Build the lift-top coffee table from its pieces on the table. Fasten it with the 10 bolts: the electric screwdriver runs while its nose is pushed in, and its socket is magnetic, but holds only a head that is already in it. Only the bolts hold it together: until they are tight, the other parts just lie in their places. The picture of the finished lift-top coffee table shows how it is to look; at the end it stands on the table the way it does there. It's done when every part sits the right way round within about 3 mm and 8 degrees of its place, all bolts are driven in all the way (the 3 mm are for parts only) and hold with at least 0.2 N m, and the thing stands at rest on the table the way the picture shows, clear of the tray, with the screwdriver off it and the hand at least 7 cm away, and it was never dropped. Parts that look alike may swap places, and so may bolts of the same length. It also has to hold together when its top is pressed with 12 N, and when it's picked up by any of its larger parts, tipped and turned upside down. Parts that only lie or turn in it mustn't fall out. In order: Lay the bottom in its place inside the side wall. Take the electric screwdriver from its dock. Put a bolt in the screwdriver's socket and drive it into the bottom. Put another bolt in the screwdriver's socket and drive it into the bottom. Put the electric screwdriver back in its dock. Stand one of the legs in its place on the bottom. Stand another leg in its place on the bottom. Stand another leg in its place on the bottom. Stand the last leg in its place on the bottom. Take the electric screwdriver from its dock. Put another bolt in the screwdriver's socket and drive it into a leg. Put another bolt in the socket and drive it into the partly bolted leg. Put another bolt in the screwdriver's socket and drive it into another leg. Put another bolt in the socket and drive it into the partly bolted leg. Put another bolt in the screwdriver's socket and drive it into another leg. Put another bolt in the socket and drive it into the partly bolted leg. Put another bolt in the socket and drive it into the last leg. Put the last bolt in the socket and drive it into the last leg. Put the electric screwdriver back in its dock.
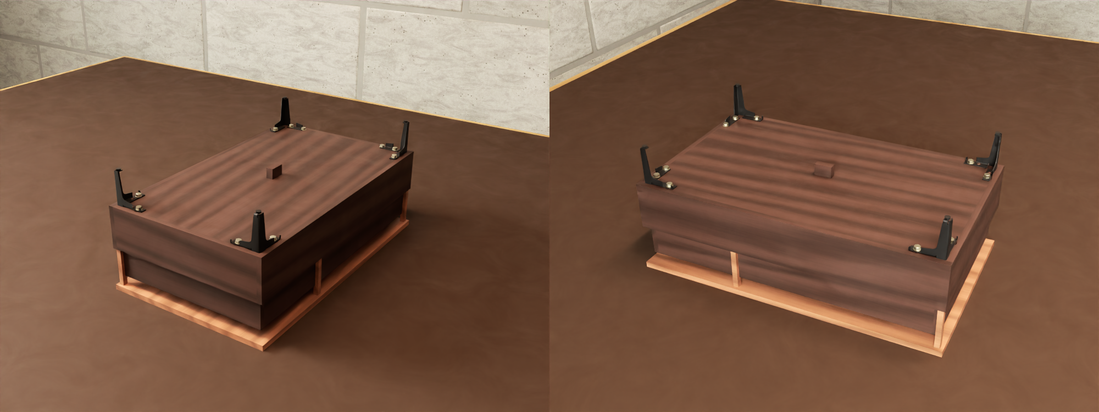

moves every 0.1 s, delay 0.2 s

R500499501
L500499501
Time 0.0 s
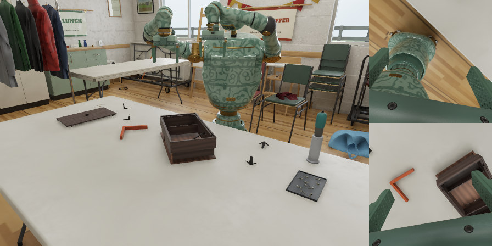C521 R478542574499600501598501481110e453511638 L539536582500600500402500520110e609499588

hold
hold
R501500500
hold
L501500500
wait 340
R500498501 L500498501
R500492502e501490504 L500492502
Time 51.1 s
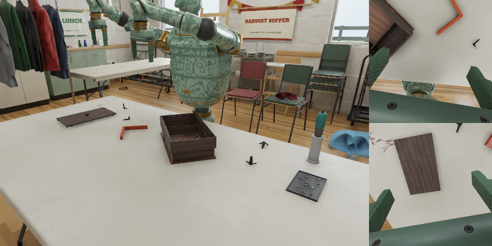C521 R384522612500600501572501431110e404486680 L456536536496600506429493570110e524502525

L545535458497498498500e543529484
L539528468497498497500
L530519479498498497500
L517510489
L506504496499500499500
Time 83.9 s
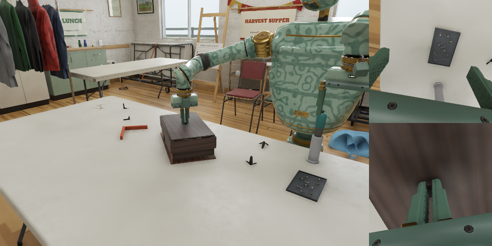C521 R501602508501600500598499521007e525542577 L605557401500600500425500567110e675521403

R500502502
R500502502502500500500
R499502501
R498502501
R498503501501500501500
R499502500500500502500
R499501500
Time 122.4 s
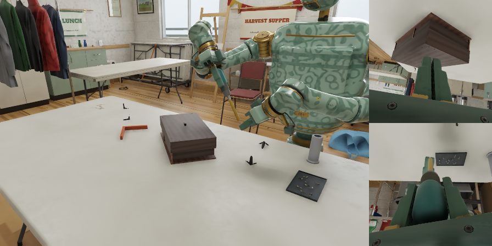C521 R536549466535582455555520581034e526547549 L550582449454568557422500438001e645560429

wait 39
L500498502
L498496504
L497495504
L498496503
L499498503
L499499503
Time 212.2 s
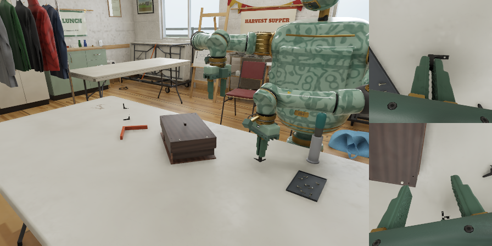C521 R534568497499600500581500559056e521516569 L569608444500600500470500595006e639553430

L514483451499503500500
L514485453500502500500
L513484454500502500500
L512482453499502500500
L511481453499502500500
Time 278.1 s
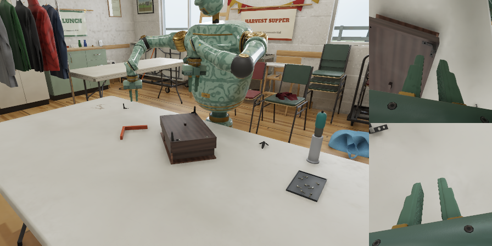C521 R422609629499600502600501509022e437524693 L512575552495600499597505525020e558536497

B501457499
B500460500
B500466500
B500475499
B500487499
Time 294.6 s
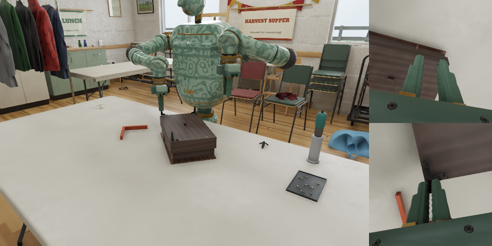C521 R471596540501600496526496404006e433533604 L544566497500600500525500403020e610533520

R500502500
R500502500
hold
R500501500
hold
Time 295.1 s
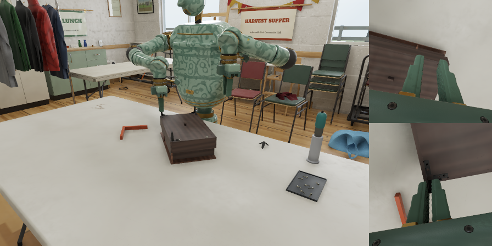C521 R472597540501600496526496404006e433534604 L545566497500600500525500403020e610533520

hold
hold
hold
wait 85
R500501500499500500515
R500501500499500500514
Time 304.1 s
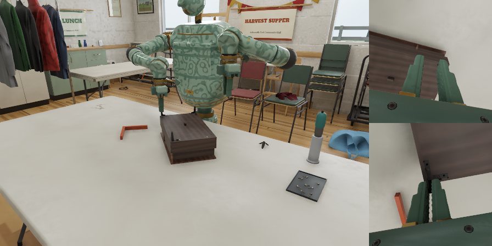C521 R472597540501600496526496404006e433534604 L545566497500600500525500403020e610533520

L500500500500500500503
R500497501 L498501502500498500500
R500495501 L494502504499494501496
R500490501 L486505507499487503500
R500483502 L478509511499479504500
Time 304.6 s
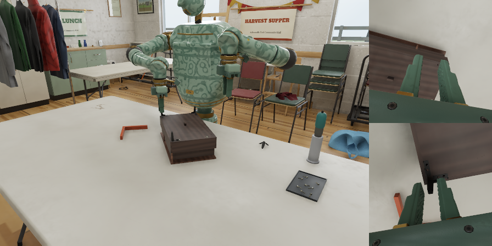C521 R472597540501600495526495404020e433534604 L544566497500600500525500403023e610533520

R496477505 L472512514499474505500
R489473510 L470514515499472506500
R481473516 L469514515500471507500
R475476522e474487520 L469512515501470507500e484516496
R472479524 L470512515501470507500
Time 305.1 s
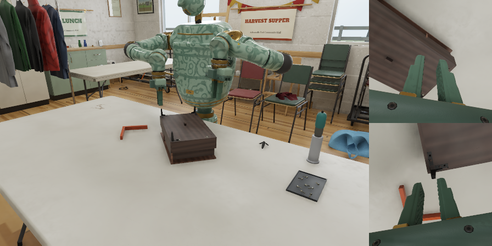C521 R469587543501600495526495404020e429528606 L532572503493600497562502421018e605537518

R471480522 L469512514502470508500
R477485517 L469512514503470508500
R485491512 L471513515503471508500
R492496507 L471513516503471508500
R498498503501500500500 L470513517504471509500e479520501
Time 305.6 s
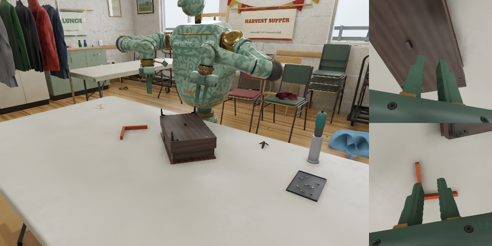C521 R456576554501600494527494404020e417521618 L516579511482598493593515468018e595546516

L470513516505472509500
L472513515505474508500
L478510511504479507500
L486506508503486505500
L494502504501493503500
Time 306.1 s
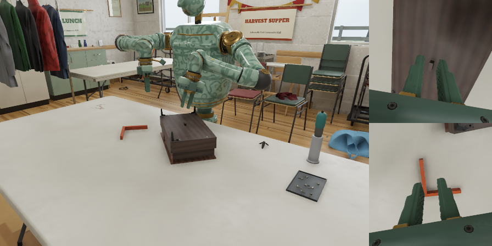C521 R454575555501600495526495404020e415520620 L500586520472595489593529521018e584555517

L498500502500497501500
hold
hold
hold
hold
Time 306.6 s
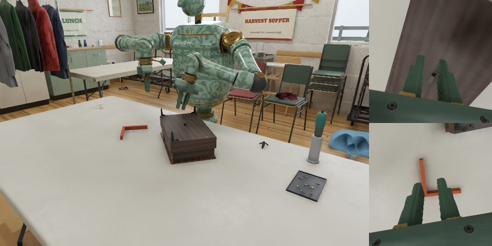C521 R454575556501600496526495404020e415520620 L496588522469594488588533535018e581558517

B499501500
B498505500
B496510500
B493516500
B490521500
B488526500
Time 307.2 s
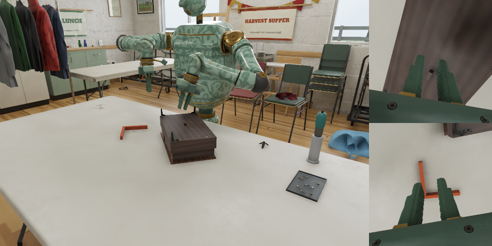C521 R457575554501600495526495404020e418520619 L499588521470594488588533535018e583558517

B486530501
B485534501
B483538500
B481541500
B480543501
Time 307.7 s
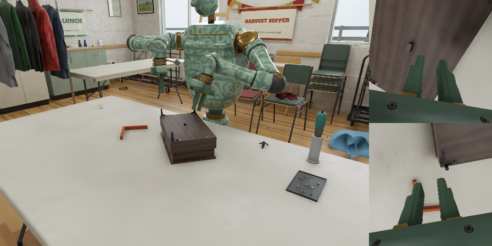C521 R474575549501600495527495404020e433520614 L516588516470594487588533535018e599557512

B480545501
B479546500
B479546500
B479546500
B480545501
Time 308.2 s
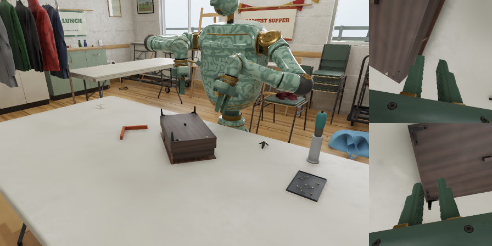C521 R500575541501600496527495404020e458520606 L542588508469594488588533535018e624557504

B481543501
B481541500
B482538500
B484534501
B486530501
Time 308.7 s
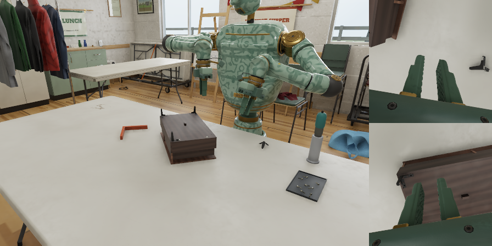C521 R523575534501600496527495404020e484520598 L565588501469594487588533535018e650558496

B489526500
B491521500
B492516500
B495511500
hold
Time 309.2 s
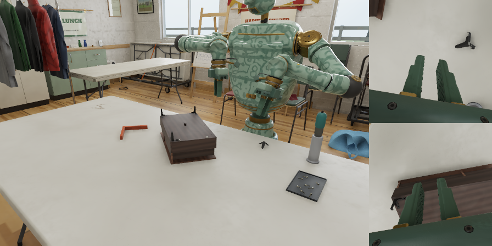C521 R539575528501600496527495404020e500520593 L581588496469594487588533535018e666558491

hold
hold
hold
hold
hold
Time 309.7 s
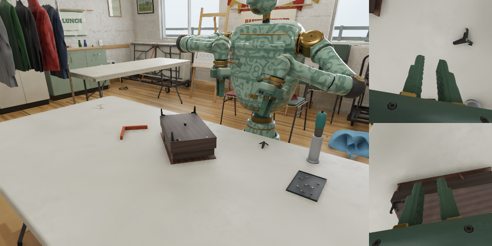C521 R542575528501600496527495404020e503520592 L584588495470594487588533535018e669558490

hold
hold
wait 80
L500500501
L502504503
L504509505
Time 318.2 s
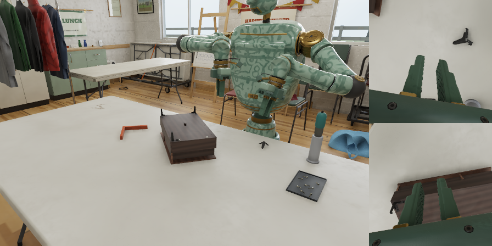C521 R542575528501600496527495404020e503520592 L584588495469594487588533535018e669558490

L507518510
L510527514
L512533517
L513534518
L511535517500501500500
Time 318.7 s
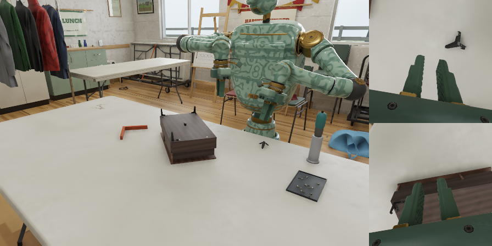C521 R542575528501600496527495404020e503520592 L587596499470594487588533535018e673561493

L508534514
L503528509
L499521504
L498514501
L498508500
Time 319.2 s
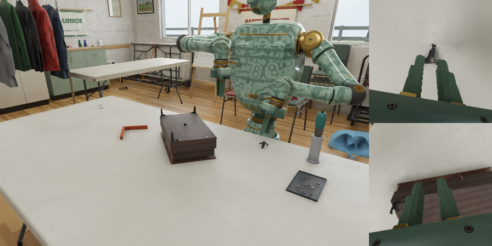C521 R542575528501600496527495404020e503520592 L592614506469594488588533535018e679569501

L499503500
hold
hold
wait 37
L499501500
L498504500
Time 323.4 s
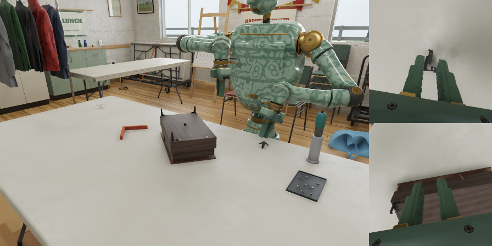C521 R542575528501600496527495404020e503520592 L591619506469594488588533535018e679570502

L497508500
L497510499
L497510499e498507506
L497510499
L498508499
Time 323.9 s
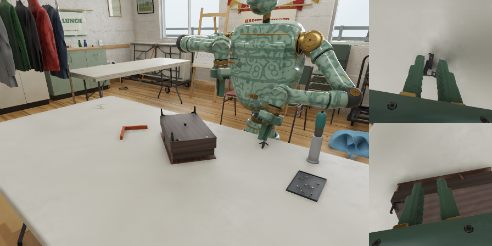C521 R542575528501600496527495404020e503520592 L589622506470594488588533535018e678572503

L498505499
hold
L500500500
L500500500500500500481
hold
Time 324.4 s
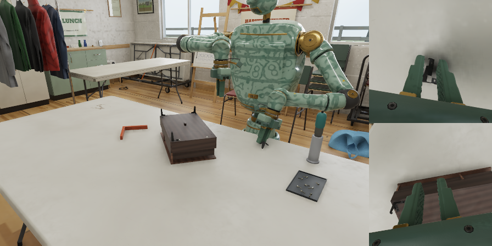C521 R542575528501600496527495404020e503520592 L588626505470594488588533535018e677574505

hold
L501500500
L501499500
L501497500
L500494500
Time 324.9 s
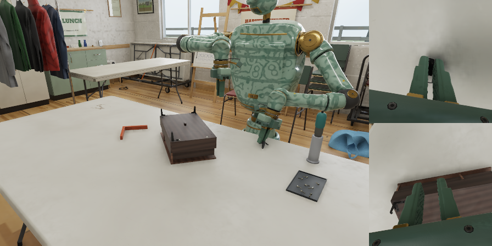C521 R542575528501600496527495404020e503520592 L588626505469594488588533534008e677574505

L500489501
L501485501
L501485500
L500489500
L500494500
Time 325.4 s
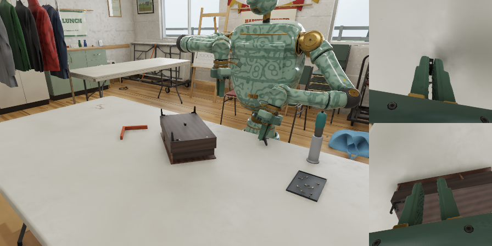C521 R542575528501600496527495404020e503520592 L589621505469594488588533535006e677573504

hold
hold
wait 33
R500499501500499500500 L500499501500499501500
R500499501499497499500 L498498502502496501500
R501499501497494498505 L496496503506491502500
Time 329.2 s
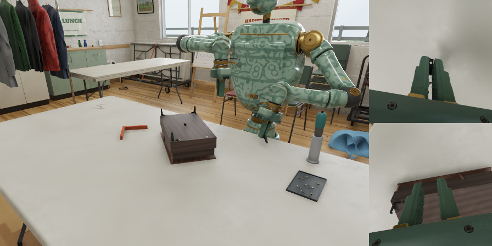C521 R542575528501600496527495404020e503520592 L589618505470594488588533535006e677572503

R500498502495489497500 L493493504510485505500
R500497502494485496500 L491491505513480506500
R500497503493482495497 L490490506514477506500
R500497503492480494500 L490489506515476506500
R499496503491480495500 L491488507516477506500
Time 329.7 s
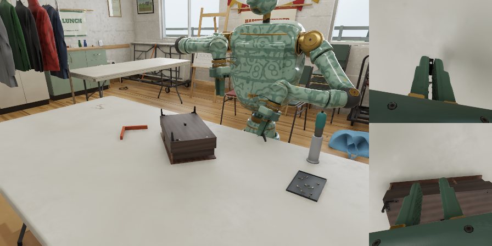C521 R542574528507599489542488410025e500523596 L586616507466594494576531557006e676572503

R499496503490480496500 L492488507517477505500
R500496504489480496500 L491489506517477504500
R500497504489481496500 L490490506517477504500e496506504
R499496504488481497500 L489490506518477503500
R499496504487481497500 L490489505519478502500
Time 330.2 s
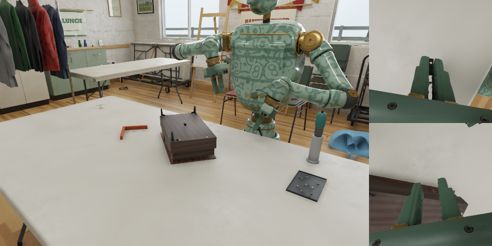C521 R542573530520596479568471433022e496532606 L582610510458591504543516589006e675574504

R500496504487481498500e499520518 L490488505519478502500
R500496503487482499500 L491488505519478501500
R500495503486482499500 L492489505519479500500
R500495503485483499500 L491489505520480500500
R500495504485483499500 L490488506521480500500
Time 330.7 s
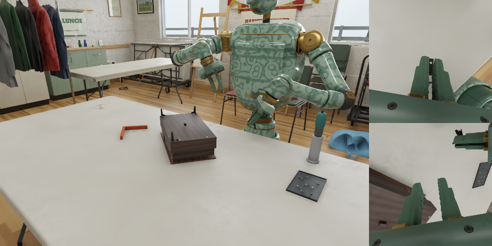C521 R542570532535587465585455474022e494543615 L575604514450585517497479598006e673575505

R500495504484483500500 L491488507521480499500e495504502
R500495503483484501500 L491487506521480498500
R500495503483485501500 L491488505521481497500
R499495504483485501500 L491489505522481497500
R499495505482486501500 L491489506522482496500
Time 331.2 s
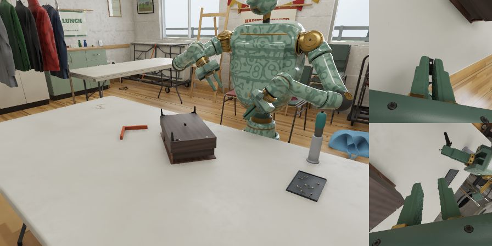C521 R542568533548575455587454516022e495551624 L570598517444578528461445574006e670577505

R499495505482486502500 L492488506522482496500
R499495504481487502500 L492488506523483495500e495503501
R499495503481488502500 L491488506524483495500
R499495503481488503500 L491488506523484494500
R500494503480489503500 L492488506523485493500
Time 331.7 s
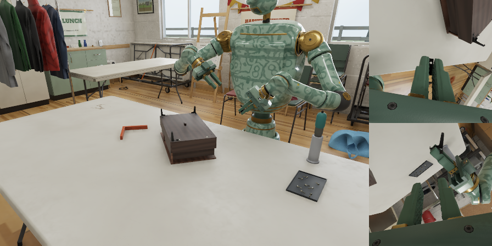C521 R541565536559560446580469552022e498559632 L566591520439569539437428528006e667577505

R501495502481491503500e513518507 L492488506524485493500
R503498501484492503500 L491488506524485492500
R506501499488494502500 L491488505524486492500
R507503496493497501500 L492489505524487492500e494502500
R508504495497499500500 L492489505524488491500
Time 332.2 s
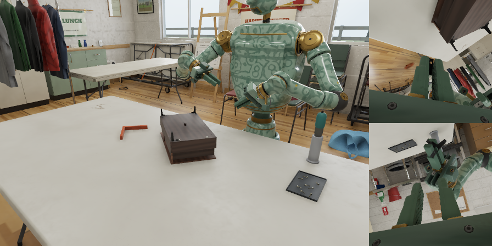C521 R541562537567544440568496573022e504568636 L561585523435558549426438476006e664576504

R507503496499499500500 L492488506525488490500
R504501497 L492488506524489490500
L492489504523490491500
L494491503519492492500e495501501
L496494503513494494500
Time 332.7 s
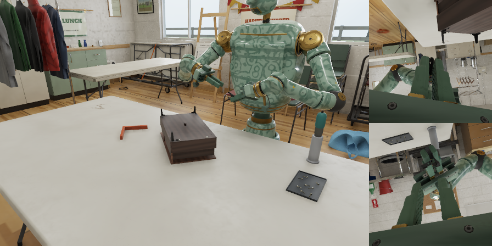C521 R544564535568541439566502575022e507571634 L556579526433546558427473437006e661576503

L498497502507497497500
L499498501503499499500
hold
hold
hold
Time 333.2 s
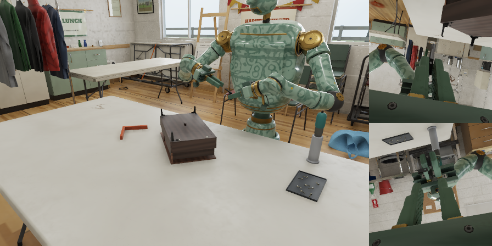C521 R544564535568541439566502575022e507571634 L554576527431540561432495427006e660576503

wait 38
R501501500
R504503498
R507504496
R509505494
R511506493
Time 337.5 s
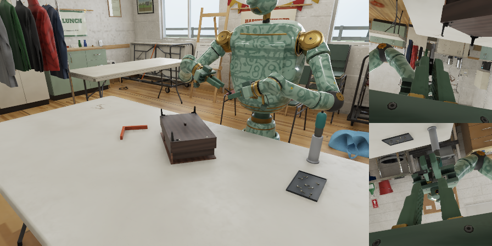C521 R545565534568541439566502575022e507572634 L554576527431540561432495427006e660576503

R511505493
R509504493500500501500
R506503495
R503502497
hold
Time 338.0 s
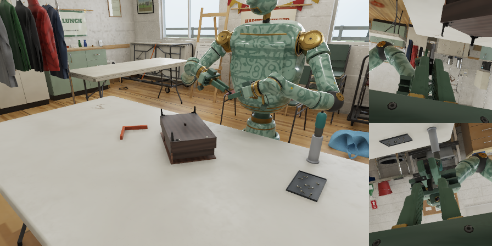C521 R551568530568541440565502576022e509574630 L554576527431540561432495427006e660576503

R501500500
R501499500500500500478
hold
hold
R500500501
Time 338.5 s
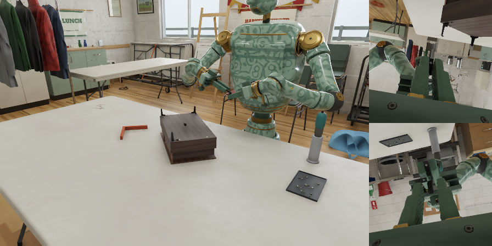C521 R551568529568541440566502575007e510574629 L554576527431540561432495427006e660576503

hold
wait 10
L500499500500500500515
L500499500500500500508
hold
L501500501
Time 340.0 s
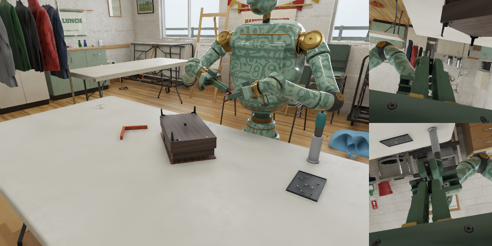C521 R551568529568541439566502575006e510575629 L553576527431540560432495427020e660576503

hold
L502498499
R500499500 L504496497
R498498501 L510494493
R494498504502501501500 L516492488
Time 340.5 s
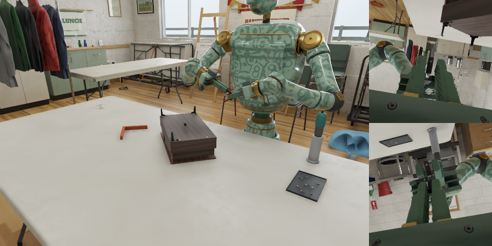C521 R551568529568541440566502576006e510574629 L554575527431540561432495427014e660576503

R485500509507502503500 L519490485
R474504514512503506500 L519489485
R464508518519506509500 L514491489
R458511521524508511500 L508494493
R455511521525509513500 L504497497
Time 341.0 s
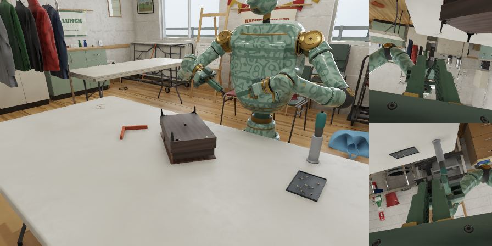C521 R542569534563553443569496572006e505569632 L563571519431540560432495426014e667571500

R454512520525511514500
R454512520525512514500e486470498
R454511522524513515500
R454510524522513517500
R453509524521514518500
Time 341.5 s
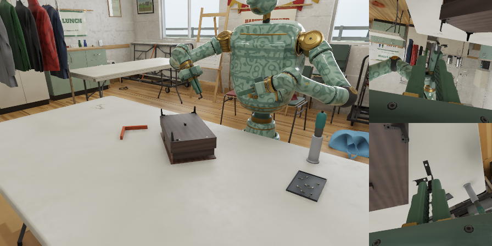C521 R520575544540584463583484554006e494550634 L564570518431540560432495427014e669570499

R454508523520514517500
R458507521517513516500
R470505515512509513500
R483503509508505509500
R493502504
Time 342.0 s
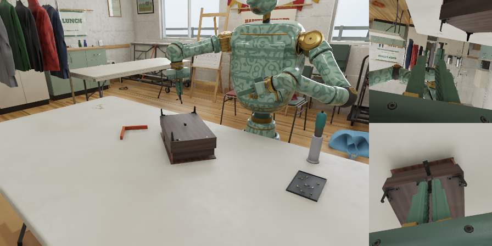C521 R494581558504600495597497524006e490538634 L564570518431540561432495427014e669570499

R498501501501501501500
hold
R501499500
hold
hold
B502505500
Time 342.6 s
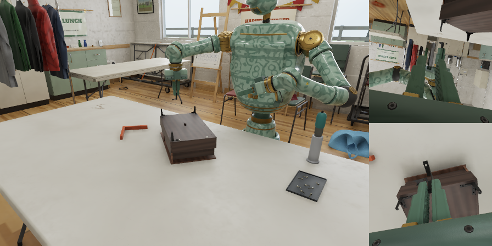C521 R491582560499600500598501520006e489536632 L564570518431540561432495427014e669570499

B505513500
B509521500
B513530500
B516538500
B519544500
